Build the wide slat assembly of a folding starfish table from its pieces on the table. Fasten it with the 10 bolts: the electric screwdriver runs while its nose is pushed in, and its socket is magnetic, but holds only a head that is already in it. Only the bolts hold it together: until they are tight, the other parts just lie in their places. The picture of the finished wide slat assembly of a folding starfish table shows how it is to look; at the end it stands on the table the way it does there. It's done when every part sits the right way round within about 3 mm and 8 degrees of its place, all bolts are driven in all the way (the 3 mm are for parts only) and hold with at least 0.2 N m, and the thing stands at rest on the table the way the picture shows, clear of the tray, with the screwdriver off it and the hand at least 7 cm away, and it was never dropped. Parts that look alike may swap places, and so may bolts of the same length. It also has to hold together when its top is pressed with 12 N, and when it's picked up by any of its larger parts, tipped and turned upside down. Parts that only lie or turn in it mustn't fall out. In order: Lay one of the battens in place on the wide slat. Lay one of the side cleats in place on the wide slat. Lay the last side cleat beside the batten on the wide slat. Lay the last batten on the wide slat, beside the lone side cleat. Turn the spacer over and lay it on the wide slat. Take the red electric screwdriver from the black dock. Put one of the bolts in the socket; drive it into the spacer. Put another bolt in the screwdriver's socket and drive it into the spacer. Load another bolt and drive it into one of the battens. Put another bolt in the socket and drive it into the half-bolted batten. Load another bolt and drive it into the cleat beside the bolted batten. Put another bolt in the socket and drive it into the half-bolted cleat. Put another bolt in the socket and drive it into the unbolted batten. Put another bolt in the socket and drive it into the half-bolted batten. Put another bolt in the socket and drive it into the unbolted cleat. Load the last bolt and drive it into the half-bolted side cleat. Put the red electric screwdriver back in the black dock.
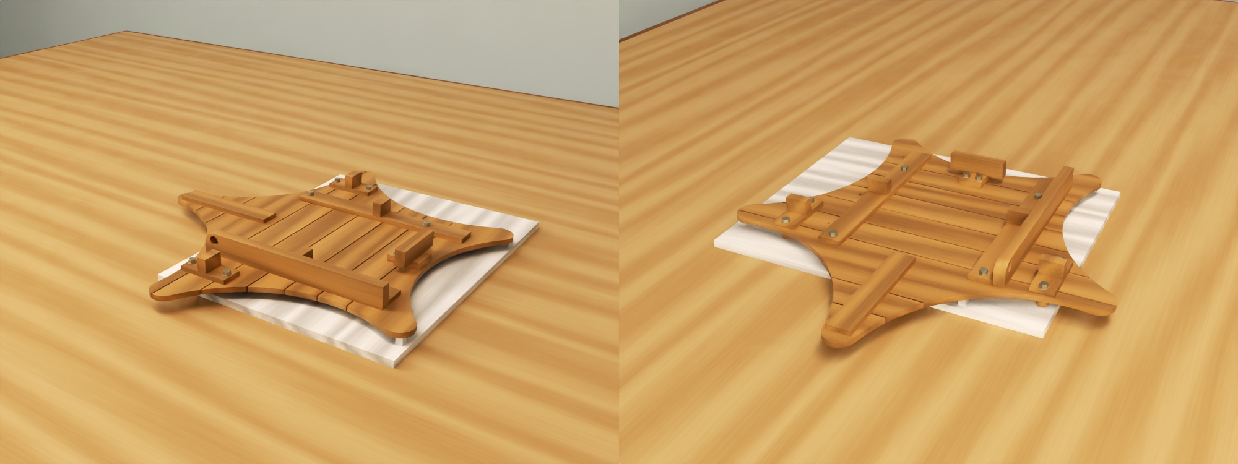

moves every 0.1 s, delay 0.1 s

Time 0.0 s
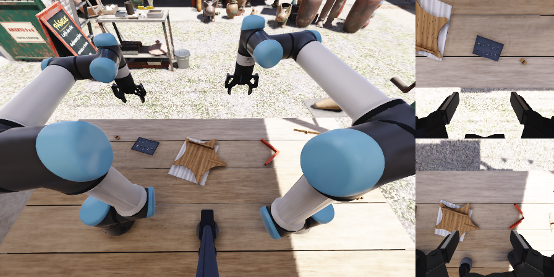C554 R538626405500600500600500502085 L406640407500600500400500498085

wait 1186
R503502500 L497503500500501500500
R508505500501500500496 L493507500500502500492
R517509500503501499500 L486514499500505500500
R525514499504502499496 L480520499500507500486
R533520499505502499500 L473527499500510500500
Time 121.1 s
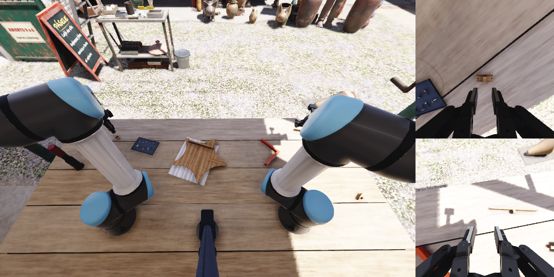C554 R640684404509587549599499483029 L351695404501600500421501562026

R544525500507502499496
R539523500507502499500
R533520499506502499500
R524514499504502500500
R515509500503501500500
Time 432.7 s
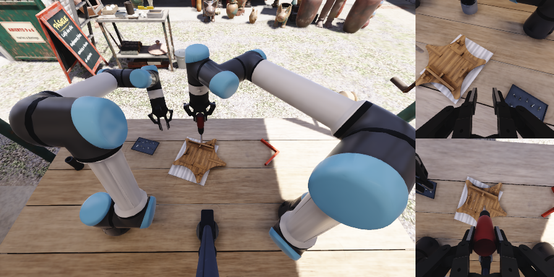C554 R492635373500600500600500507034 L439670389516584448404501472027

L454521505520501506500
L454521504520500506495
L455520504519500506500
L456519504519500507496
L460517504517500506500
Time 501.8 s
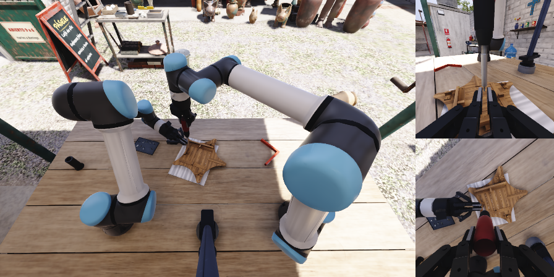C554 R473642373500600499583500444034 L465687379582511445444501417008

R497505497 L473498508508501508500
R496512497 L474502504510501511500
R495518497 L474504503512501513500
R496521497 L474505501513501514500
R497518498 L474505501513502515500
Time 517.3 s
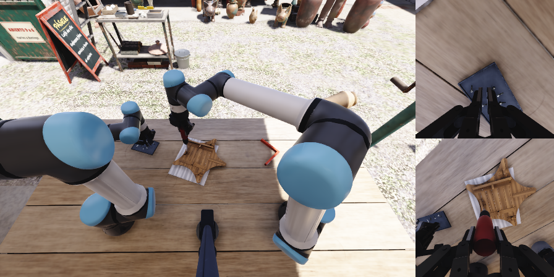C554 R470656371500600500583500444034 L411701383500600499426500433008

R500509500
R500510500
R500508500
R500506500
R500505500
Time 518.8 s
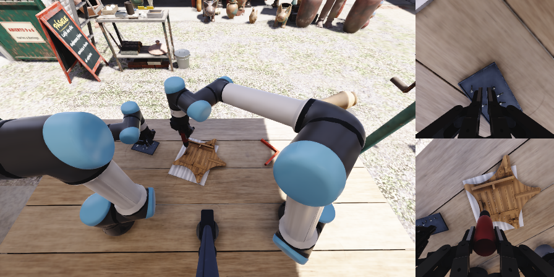C554 R470662372500600499583499444034 L411701383500600499426500433008

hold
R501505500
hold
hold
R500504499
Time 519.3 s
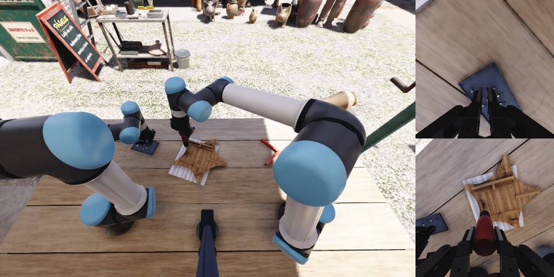C554 R470662372500600499583500444034 L411701383500600499426500433008

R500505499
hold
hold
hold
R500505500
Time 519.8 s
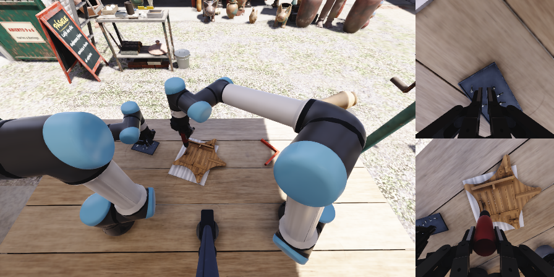C554 R470663371500600500583500444034 L411701383500600499426500433008

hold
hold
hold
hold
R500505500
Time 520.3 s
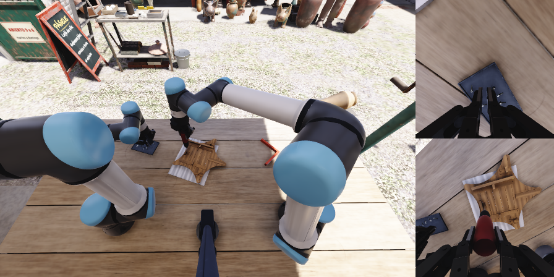C554 R470663371500600500583500444034 L411701383500600499426500433008

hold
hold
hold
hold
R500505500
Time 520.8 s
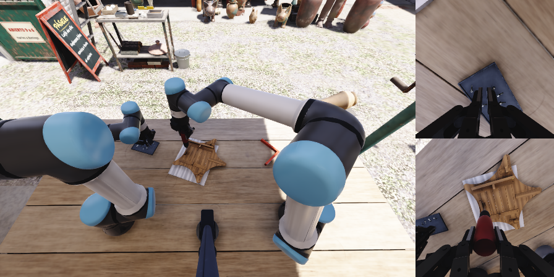C554 R470663372500600499583499444034 L411701383500600499426500433008

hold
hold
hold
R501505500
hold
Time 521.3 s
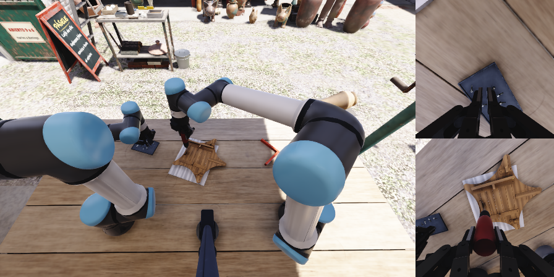C554 R470663372500600499583499444034 L411701383500600499426500433008

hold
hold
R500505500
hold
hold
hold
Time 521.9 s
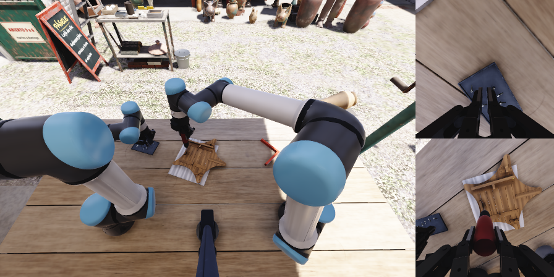C554 R470663372500600499583500444034 L411701383500600499426500433008

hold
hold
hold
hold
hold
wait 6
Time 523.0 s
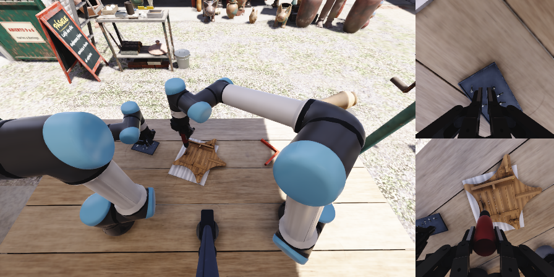C554 R470663372500600499583500444034 L411701383500600499426500433008

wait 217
L499500500500502501500
L498500500500504501500
L495500501500507500500
L492501502500512500500
L490501503500515500500
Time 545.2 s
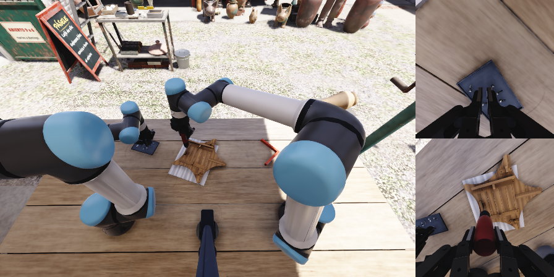C554 R470663372500600499583500444034 L410701384500600499420499440008

L488500504500517500500
L488499504500518500500
L489500503500517500500
L489500503500517500500
L488500503500518500500
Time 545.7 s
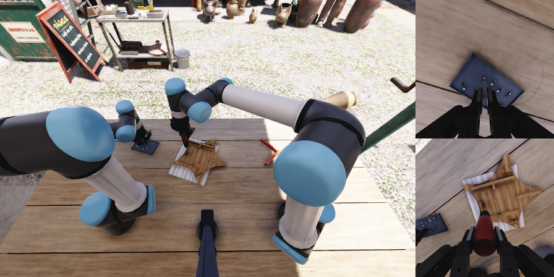C554 R470663372500600500583500444034 L404701385500600499405500468008

L488500503500517500500
L489501503500517500500
L489501503500517501500
L488500503500517501500
L488499503500517500500
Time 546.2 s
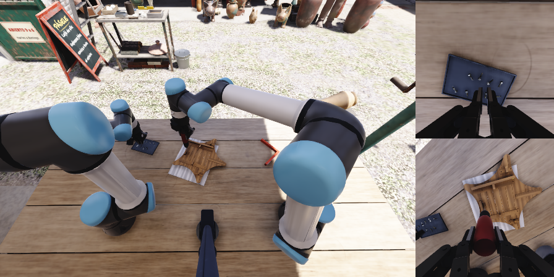C554 R470663372500600500583500444034 L397702387500600499400500501008

L488500503500518500500
L489500503500517500500
L490500503500516500500
L491500502500513500500
L493500501500509500500
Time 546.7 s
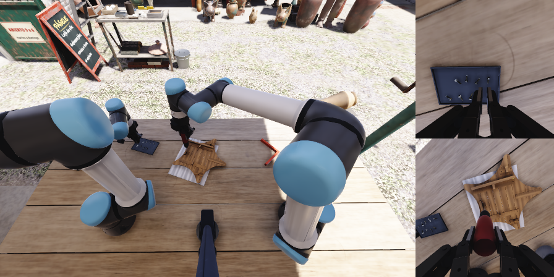C554 R470663372500600500583500444034 L391701389500600499405501533008

L497500501500505501500
L499500501500502501500
hold
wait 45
L500504500
L500509500
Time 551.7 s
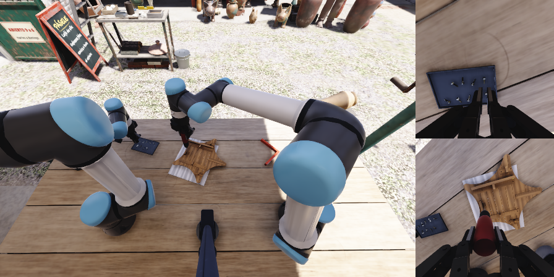C554 R470663372500600500583500444034 L390702389500600499408500539008

L500514500500499500500
L500517500
L500514499
L500509499
L500505500
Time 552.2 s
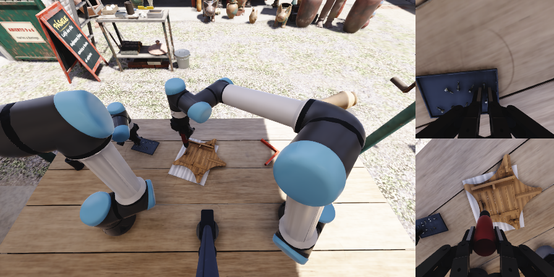C554 R470663371500600500583500444034 L390708389500600499407500538008

hold
L500501500
hold
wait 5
L500501500500500500492
hold
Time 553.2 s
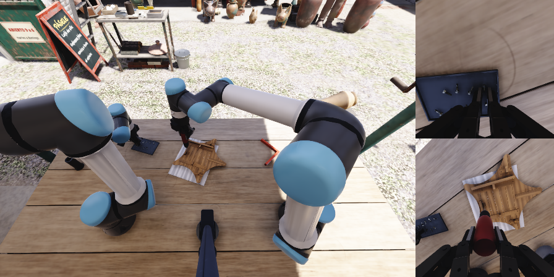C554 R470663372500600500583500444034 L390709389500600500407500538008

hold
hold
hold
hold
hold
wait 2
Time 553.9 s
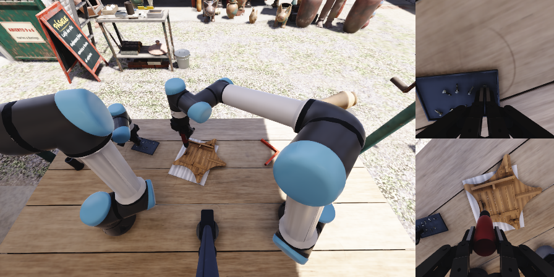C554 R470663372500600500583500444034 L390709389500600500407500538002

hold
hold
hold
hold
hold
hold
hold
L500501500
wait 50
L500500500
L500497500
L502494499500499499500
L505491498499497498500
L509489496498495498500
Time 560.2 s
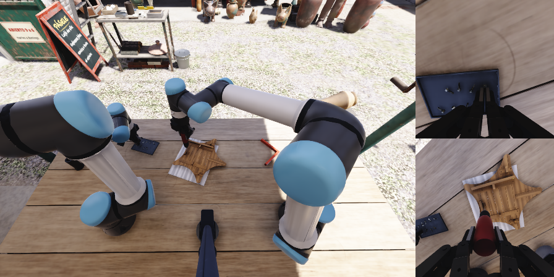C554 R470663372500600500583500444034 L390708389501600500407501537002

L515489493497492496500
L521492491495489495500
L526495489494486494500
L528497488493484493500
L529497488493484493500
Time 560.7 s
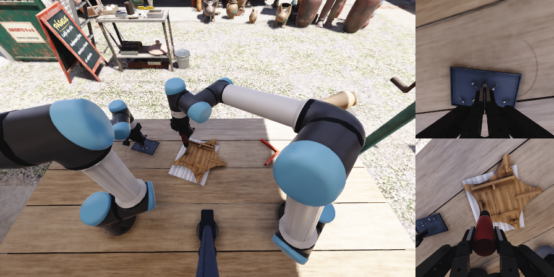C554 R470663372500600500583500444034 L401703384509599493402510517002

L529497488492485493500
L529497487492485493500
L529497487491484494500
L529497487491484494500
L529498488490485494500
